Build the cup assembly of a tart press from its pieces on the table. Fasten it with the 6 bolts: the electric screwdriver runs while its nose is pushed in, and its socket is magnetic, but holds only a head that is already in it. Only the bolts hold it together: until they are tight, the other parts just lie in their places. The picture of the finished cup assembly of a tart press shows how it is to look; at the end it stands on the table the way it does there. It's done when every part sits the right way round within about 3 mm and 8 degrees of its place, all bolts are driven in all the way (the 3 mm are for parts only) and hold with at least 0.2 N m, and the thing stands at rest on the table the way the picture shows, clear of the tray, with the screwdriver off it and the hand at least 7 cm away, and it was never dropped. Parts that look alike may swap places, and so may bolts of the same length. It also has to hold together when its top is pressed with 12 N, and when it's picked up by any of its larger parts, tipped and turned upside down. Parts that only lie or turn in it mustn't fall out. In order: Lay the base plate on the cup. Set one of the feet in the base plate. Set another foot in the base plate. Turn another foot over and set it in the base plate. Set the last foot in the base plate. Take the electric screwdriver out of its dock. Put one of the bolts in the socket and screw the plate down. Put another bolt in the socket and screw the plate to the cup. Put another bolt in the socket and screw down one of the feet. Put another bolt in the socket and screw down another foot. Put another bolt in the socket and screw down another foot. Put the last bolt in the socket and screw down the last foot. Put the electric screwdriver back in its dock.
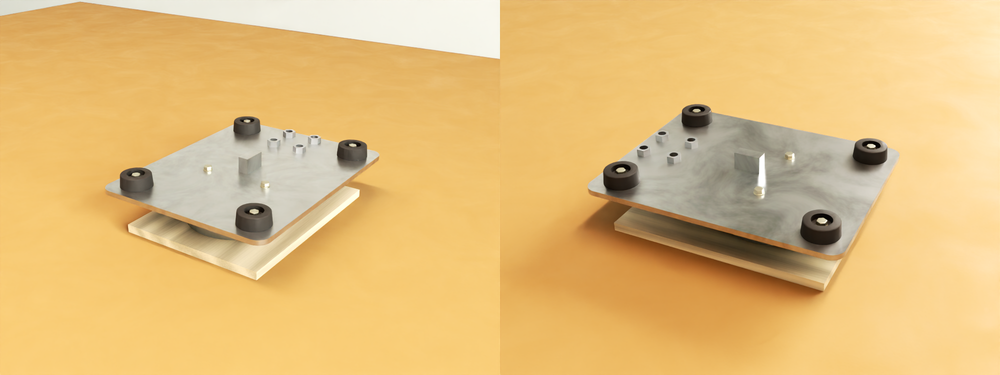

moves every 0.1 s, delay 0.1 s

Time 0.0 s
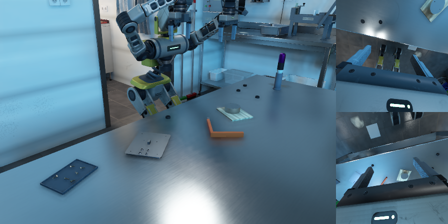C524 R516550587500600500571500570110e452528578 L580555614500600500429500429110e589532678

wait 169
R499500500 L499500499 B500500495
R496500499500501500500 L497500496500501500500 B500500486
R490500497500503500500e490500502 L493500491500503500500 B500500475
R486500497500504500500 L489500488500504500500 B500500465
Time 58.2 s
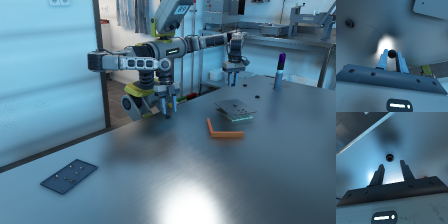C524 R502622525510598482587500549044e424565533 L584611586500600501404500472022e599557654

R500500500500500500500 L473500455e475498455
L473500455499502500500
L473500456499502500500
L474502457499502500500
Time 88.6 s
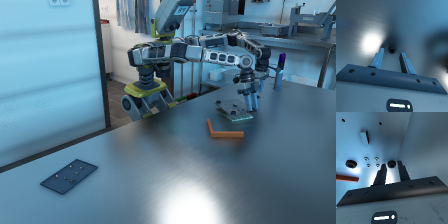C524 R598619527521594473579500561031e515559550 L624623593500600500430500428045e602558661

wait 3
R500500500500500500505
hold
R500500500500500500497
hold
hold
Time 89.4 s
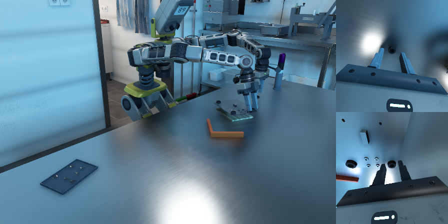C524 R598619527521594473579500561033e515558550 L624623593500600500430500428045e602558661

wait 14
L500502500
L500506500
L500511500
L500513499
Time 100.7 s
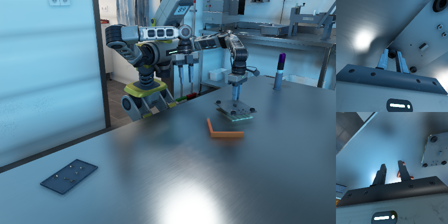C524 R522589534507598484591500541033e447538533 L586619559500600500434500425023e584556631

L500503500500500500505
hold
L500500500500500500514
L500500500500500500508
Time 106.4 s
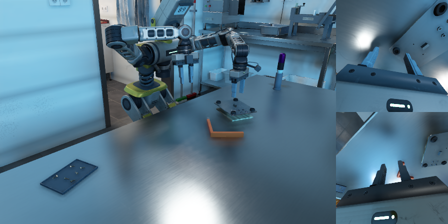C524 R522589534507598484591500541033e447538533 L590611564503600500437502423071e586551636

L530478531499492494500
L533478535499490493500e514478536
L534479536498490492500
L535479535498490492500
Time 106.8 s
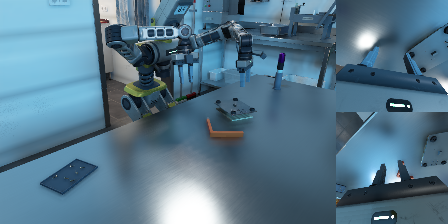C524 R522589534507598484591500541033e447538533 L604601578513599498448505415071e593542651

L534479535499490493500
L534479536499490493500
L534479536498490492500
L534479536497490492500e502489533
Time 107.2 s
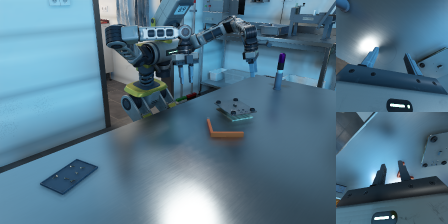C524 R522589534507598484591500541033e447538533 L619593593525597498462508408071e596538666

L534478536497490493500
L534478535497490493500
L534479534497491492500
L534479534496491492500
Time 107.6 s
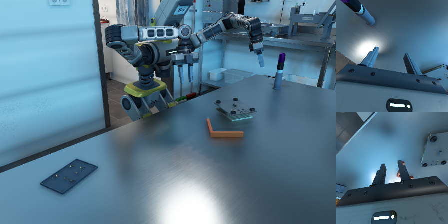C524 R522589534507598484591500541033e447539533 L633583608535593498476507403071e596535680

L534478535496491493500
L534479535496491493500e497498525
Re500496502 L534480534496491493500
L533487530497492494500
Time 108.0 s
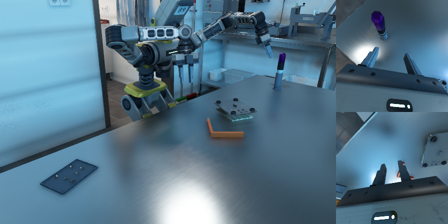C524 R522589534507598484591500541033e447538533 L647574623545589497490502401071e596535691

L531497525498494495500
L527508517499496497500
R500500500 L522514510
L515516505500500499500
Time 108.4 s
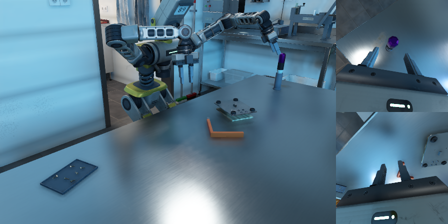C524 R522589534507598484591500541033e446538534 L659576631549587498496500400071e597538694

L510514502
L505509500
hold
hold
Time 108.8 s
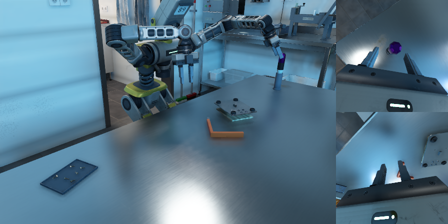C524 R522589534507598484591500541033e446538534 L662580631550587498496500400071e598540694

hold
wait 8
L501502499
L503506498
L506511497
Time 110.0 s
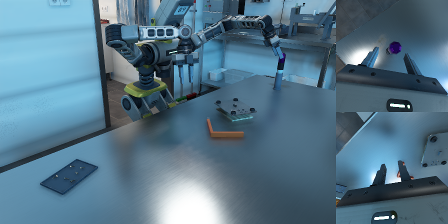C524 R522589535507598484591500541033e446538534 L662581631550587498496500400071e598540694

L509515497e506511495
L511519497
L512521498
L511518499
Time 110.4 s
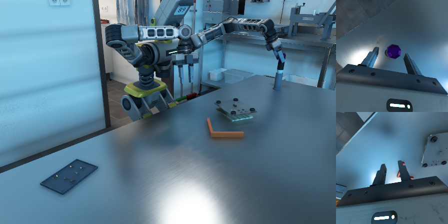C524 R522589534507598484591500541033e447538534 L666588630550587498496500400071e600545692

L509515499500500500475
L506511500
L503506500
L501502500
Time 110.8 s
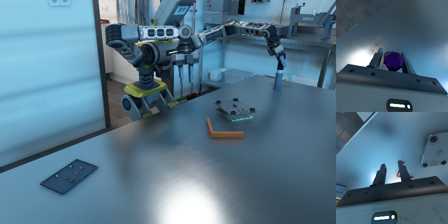C524 R522589534507598484591500541033e446538534 L669594630550587498496500400046e602547691

hold
L500500500500500500464
hold
L500500499500500500490
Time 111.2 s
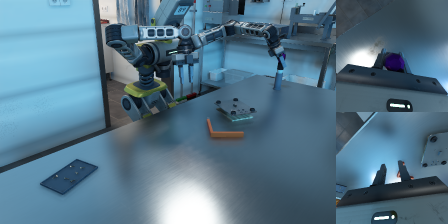C524 R522589535507598484591500541033e447538534 L670594630550587498496500400033e602547691

L500500499500500500490
L500500499500500500490
hold
hold
L500500500499500500500
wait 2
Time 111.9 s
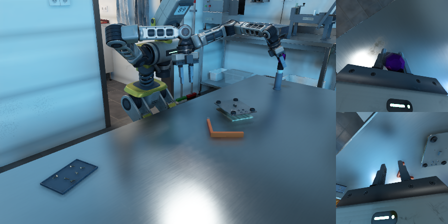C524 R522589535507598484591500541033e447538534 L670594630550587499496501400033e602547690

L500500499
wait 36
L500499499
L500496499
L500490499
L500480499
L500471501
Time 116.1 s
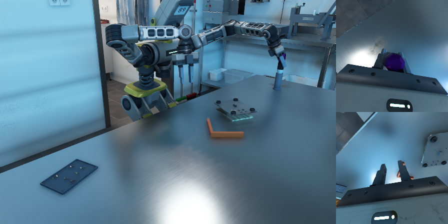C524 R522589534507598484591500541033e446538534 L670591630550587498496500400033e601546690

L500463501
L499459500
L497459499
L493464497500502500500
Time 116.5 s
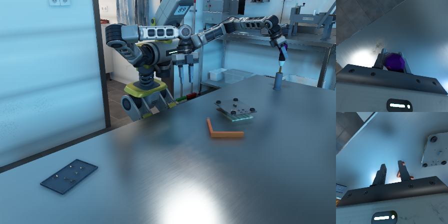C524 R522589534507598484591500541033e447538534 L669576630550587498496500400033e599540687

L485472494500505500500
L475480490501508501500
L463488485501513502500
L455493481501517502500
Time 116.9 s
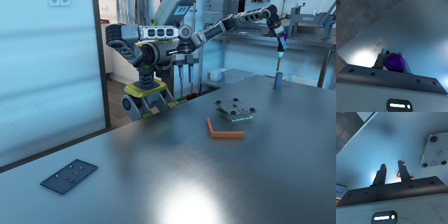C524 R522589534507598484591500541033e447538534 L661566626548587494487501401033e597537689

L450495481500519502500e495494514
L448495479500521503500
L448495479500522502500
L448496478500522501500
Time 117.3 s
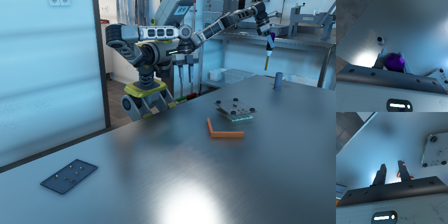C524 R522589534507598484591500541033e447538534 L640564618542589481459500409033e595535694

L448496478499522500500
L447496477499521500500e496494501
L447495478499521499500
L449495479499519498500
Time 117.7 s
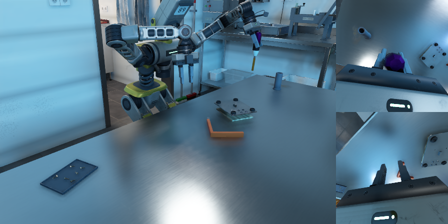C524 R522589535507598484591500541033e447538534 L618562608535588469433500426033e594533695

L455496482498516498500
L464497485498512499500
L476497490499507500500
L486498494500504500500
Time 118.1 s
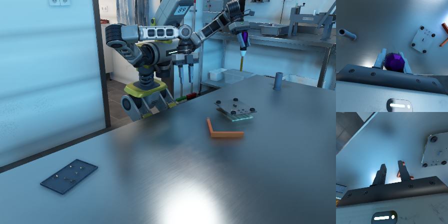C524 R522589534507598484591500541033e447538534 L601561601530587460419501442033e593531692

hold
L498499500
hold
hold
hold
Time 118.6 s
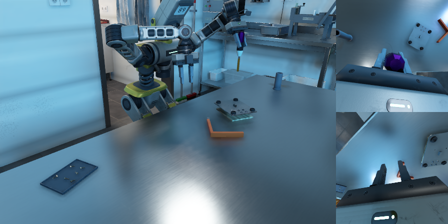C524 R522589534507598484591500541033e447538534 L599561600529587459417501444033e593531692

hold
L500499500 B500500498
R497500499500501500500 L499499498e498497499 B500500493
R494500498500502500500 L497499494500501500500 B500500486
R490500497500502500500 L495499491500503500500 B500500479
R488500497500503500500 L494499489500503500500 B500500472
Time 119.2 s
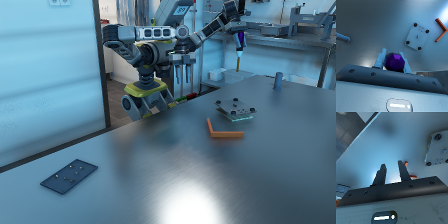C524 R516589533506598484593500536033e440539535 L596561594526587458414501448033e594530686

R488500497500503500500 L494499488500503500500 B500500466
R488500498500503500500 L493499489500503500500 B500500460
R488500498500503500500 L493499490500503500500 B500500454
R488500499500503500500 L493498490500503500500 B500500448
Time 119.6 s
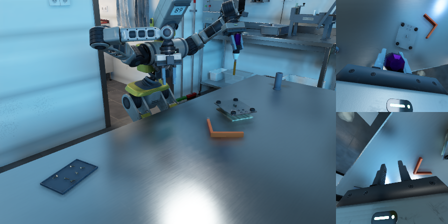C524 R497589529504598483598500520033e423541542 L586561577519587454407501463033e597530669

R488500499500503500500 L493499491500503500500 B500500443
R488500500500503500500 L492500492500503500500 B500500438
R490500501 L493499493 B500500434
R491500501500502500500 L493498494500502500500 B500500429
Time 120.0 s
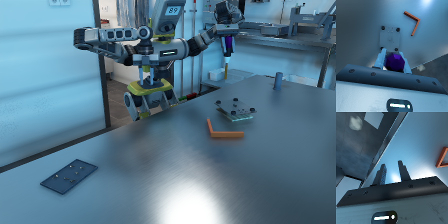C524 R471589530500598482600499499033e401544557 L568561557509587451401501484033e598529645

R491500501500502501500 L493499495500502500500 B500500426
R492500502500502501500 L493499495499502500500 B500500422
R493500502500502500500 L493499496499502500500e496496497 B500500419
R494499503 L494499497500502500500 B500500417
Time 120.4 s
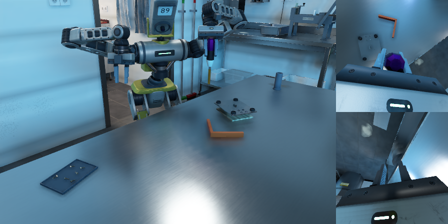C524 R441589538495598483596500473033e380546580 L541561539496587450400501510033e592528618

R495499503500501500500 L495499499 B500500416
R497500502500501500500 L497499499 B500500415
R497500501500501500500 L497498500500501500500 B500500413
R498500501 L498499500 B500500413
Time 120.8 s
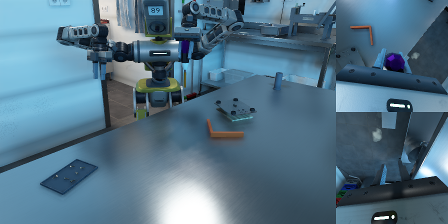C524 R413589554491598485586500448033e365547611 L511561529483587454407501536033e580528592

R499500501 L499499500 B500500414
B500500415
R501499500 L501499501 B500500416
R501499499 L502499501 B500500418
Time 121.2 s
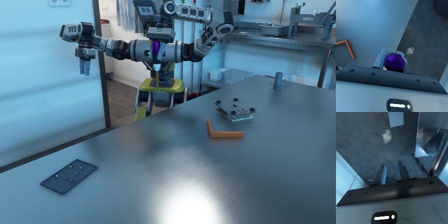C524 R392589576488598488570500428033e360547643 L479561526472587460419501559033e562528570

R502500497 L504499500500499500500 B500500421
R503500496500499500500 L505499500 B500500424
R503500496 L506499500500499500500 B500500427
R503500495500498500500 L506499499500498500500 B500500431
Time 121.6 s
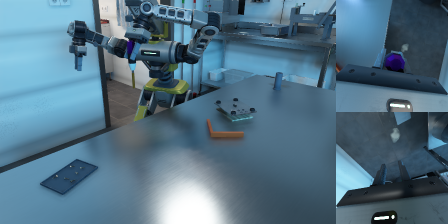C524 R379589598485598490552500415033e362546670 L454561531464587467434501575033e544528555

R503500494 L507499498 B500500435
R503500493500498500500 L508499497500498501500 B500500440
R503500492500498500500 L509498497500498501500 B500500445
R503500491500498500500 L509498497500498500500 B500500451
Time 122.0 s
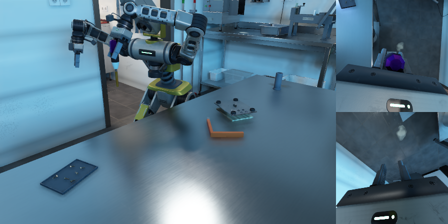C524 R372589615484598493539500408033e368544690 L436561537458587473446500584033e529529545

R503500490500498500500 L510499496500497500500 B500500457
R503500490500497500500 L511499495500497500500 B500500463
R503499489500497500500 L511499495500497500500 B500500469
R503499489500497500500 L511499495500497500500 B500500475
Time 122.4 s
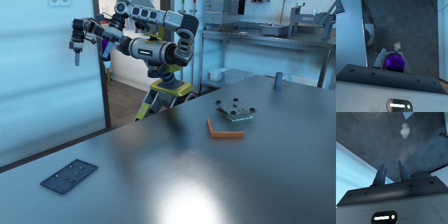C524 R370589624484599494532500405033e373542699 L428561541457587476452500588033e520530541

R503500488500497500500 L511500494500497500500 B500500482
R502500488500497500500e501491489 L511499494500497500500 B500500489
R502500487500497501500 L512499494500497500500
R503500488500497501500 L512499494500497500500 B506500499
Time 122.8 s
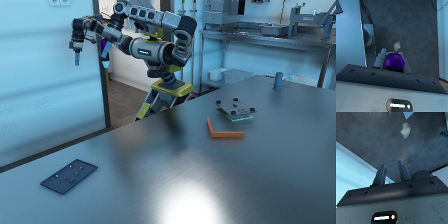C524 R370589623483598494532500405033e375539698 L428561541457587475451500587033e520531539

R503500491500498500500 L509499495e509499502 B516500500
R500500494 L504500497500499499500 B527500500
R499501497500499499500 B538500500
R500500498500499500500 L501499499 B547500500
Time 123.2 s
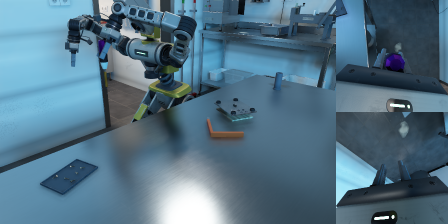C524 R364589613484598494535500406033e368538688 L424561533458587474449501586033e516530532

B555500500
B561500500
B566500499
B568500499
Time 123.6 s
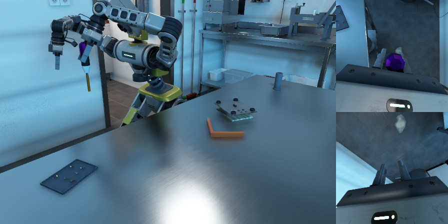C524 R346589595483598494535500406033e350538670 L406561514458587474449501586033e498530514

B568500500
B566500500
B563500500
B557500500
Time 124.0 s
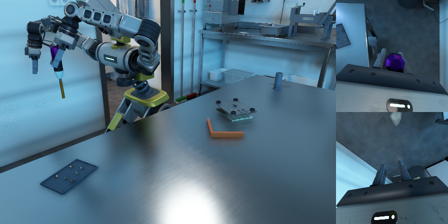C524 R326589574483598494535500406033e330538650 L386561494458587475449501586033e478530494

B550500500
R501500501 B541500500
B532500500
B521500500
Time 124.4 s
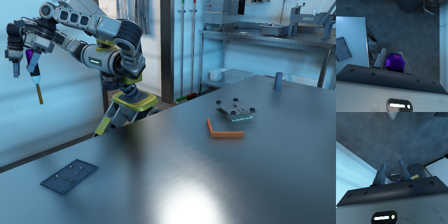C524 R313589561484598494535500406033e317538637 L373561480458587475449501586033e465530480

B510500500
R501499500 B502500503
R501499498500499500500 L504498500500499501500 B499500508
R502500493500498500500 L507498497500498501500 B499500515
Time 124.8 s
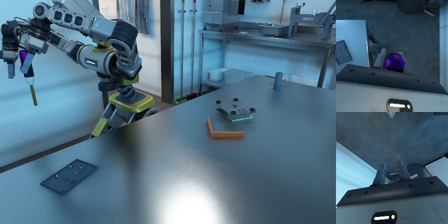C524 R311589558484598494536500407033e315538634 L373561478458587474448501586033e465531479

R503500490500498500500 L510499495500497500500 B500500523
R504500488500497500500 L512499495500497499500 B501500530
R504499487500496500500 L513499495500497500500 B501500537
R505500487500497500500 L513499495500497500500 B500500543
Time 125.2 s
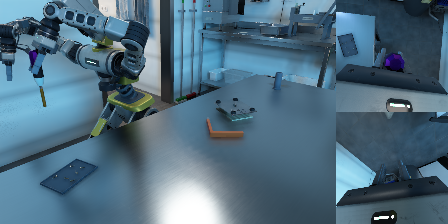C524 R316589544485598492548500412033e311536619 L387561472462587469438501578033e478532483

R505500488500497500500 L514499496500497500500 B500500550
R505500489500497500500 L513499497500497500500 B500500556
R506500489500497500500 L512499497500497500500 B500500561
R506500491499497500500 L511499498500497500500 B500500565
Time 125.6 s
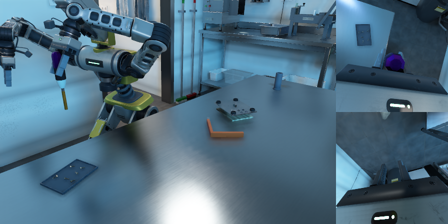C524 R327589522487599489565500424033e309535595 L412561467469587462423501564033e498534493

R506499492 L510499500500497500500 B500500570
R505499493500498500500 L509499500 B500500574
R506500493500498500500e505495493 L509499500500498500500 B500500578
R505500495500498500500 L508499501500498500500 B500500580
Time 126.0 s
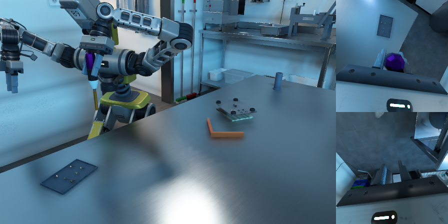C524 R347589499490599486581500442033e312534567 L442561466479587455410500543033e519535512

R504500496 L507499502 B500500583
R504500497500499500500 L505499502500499499500 B500500584
R504500498500499500500 L504498501 B500500586
R503500499499499500500 L503498501500499500500 B500500586
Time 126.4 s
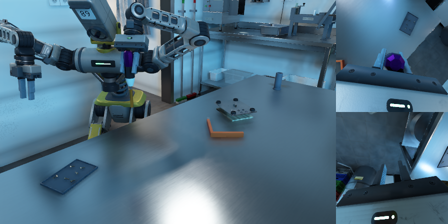C524 R373589481494599484594500466033e323533538 L474561475492587451401501517033e536535538

R502500499499499500500 L502499501 B500500586
B500500585
R499500500 B500500584
R498500501 L498499500 B500500582
